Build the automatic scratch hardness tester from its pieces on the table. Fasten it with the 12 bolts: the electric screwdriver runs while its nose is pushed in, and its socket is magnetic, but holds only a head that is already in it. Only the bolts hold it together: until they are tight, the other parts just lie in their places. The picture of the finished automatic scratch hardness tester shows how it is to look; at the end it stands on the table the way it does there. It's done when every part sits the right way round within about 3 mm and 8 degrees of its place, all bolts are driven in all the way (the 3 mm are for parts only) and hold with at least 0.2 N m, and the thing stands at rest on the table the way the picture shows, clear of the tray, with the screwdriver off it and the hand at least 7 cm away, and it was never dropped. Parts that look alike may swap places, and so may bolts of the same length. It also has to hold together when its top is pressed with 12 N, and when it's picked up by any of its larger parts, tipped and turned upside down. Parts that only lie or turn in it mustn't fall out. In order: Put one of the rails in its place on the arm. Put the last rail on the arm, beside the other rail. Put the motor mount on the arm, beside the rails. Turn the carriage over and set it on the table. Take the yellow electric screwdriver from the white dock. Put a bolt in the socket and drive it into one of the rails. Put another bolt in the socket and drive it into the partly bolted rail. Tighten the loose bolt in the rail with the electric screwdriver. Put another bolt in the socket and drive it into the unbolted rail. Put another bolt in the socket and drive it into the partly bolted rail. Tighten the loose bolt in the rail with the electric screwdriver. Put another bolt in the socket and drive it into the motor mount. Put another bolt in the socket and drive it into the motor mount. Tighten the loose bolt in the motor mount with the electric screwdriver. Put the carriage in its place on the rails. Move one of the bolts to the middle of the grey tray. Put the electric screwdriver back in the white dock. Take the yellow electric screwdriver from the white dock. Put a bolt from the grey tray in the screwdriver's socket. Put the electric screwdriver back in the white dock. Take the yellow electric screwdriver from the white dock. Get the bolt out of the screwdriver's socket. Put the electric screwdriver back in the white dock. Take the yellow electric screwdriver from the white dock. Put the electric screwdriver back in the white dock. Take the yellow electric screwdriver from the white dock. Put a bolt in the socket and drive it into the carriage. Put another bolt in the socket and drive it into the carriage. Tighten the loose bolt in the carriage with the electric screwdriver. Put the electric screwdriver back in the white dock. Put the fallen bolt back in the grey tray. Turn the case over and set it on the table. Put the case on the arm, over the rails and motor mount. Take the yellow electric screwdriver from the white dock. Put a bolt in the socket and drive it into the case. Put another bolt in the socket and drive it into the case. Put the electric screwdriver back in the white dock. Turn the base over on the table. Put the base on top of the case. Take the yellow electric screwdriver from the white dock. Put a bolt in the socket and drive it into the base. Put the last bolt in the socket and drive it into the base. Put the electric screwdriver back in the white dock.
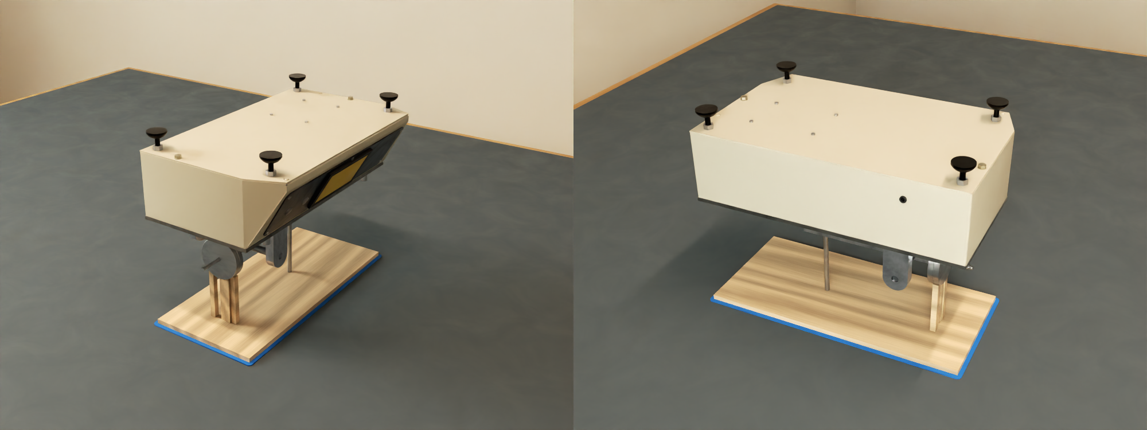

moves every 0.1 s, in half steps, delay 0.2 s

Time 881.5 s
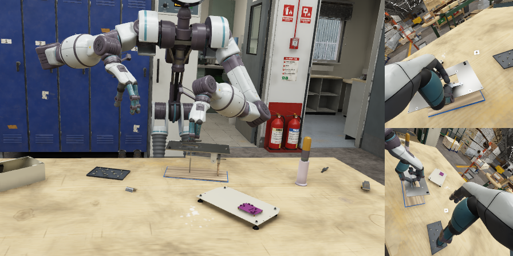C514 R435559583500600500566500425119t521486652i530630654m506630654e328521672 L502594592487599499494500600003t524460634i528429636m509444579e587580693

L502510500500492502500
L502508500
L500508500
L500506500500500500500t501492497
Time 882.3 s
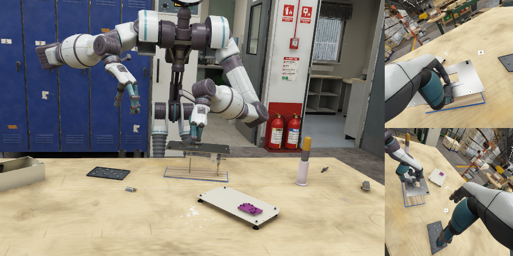C514 R435559583500600500566500425119t521486652i530630654m506630654e328520672 L502597592484599498487500599002t524459634i528429635m509444579e586582696

hold
hold
hold
hold
hold
hold
hold
hold
hold
hold
hold
hold
hold
hold
hold
hold
Li500507497
hold
hold
Li501507497
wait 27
L498506500
L498506500500502500500
hold
L498506502502504500500
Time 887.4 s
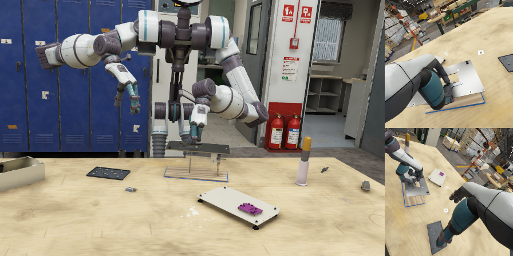C514 R435559583500600500566500425119t521486652i530630654m506630654e328520672 L502597592484599498487500599002t524459634i527430635m509444579e586582696

hold
L498508500500502500500
Lt500493497
L500504500t500495498i500502500
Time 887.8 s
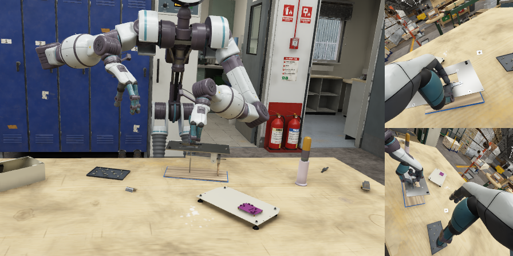C514 R435559583500600500566500425119t521486652i530630654m506630654e328520672 L502597592483599499489500599000t525457633i528433633m509444579e586582696

Lt500497499i500500501m500501501
Lt500502500i499494502m500501506
Lt500507501i498488503m500501510
Lt500508502i498486503m500499509
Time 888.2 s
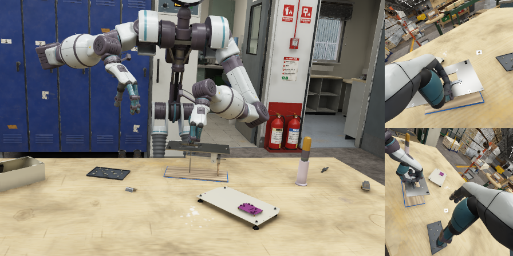C514 R435559583500600500566500425119t521486652i530630654m506630654e328520672 L502597592483599498489500599000t525453632i528436632m509444579e586582696

Li498487504
Li498490504m500500503
Li498492504m500501504
hold
